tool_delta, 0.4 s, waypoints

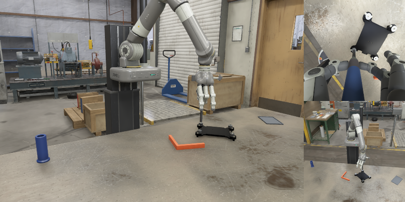R 276 277 1180, -1 100 1, 6 1 -100, 22, tips 0 -26 157, 30 94 176, 0 20 160, -30 94 176. Base. Camera 426, 0 22 98, 100 0 0

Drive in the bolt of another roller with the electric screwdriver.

R500500503500500500485t500515493m500475485r500500500 B500500500
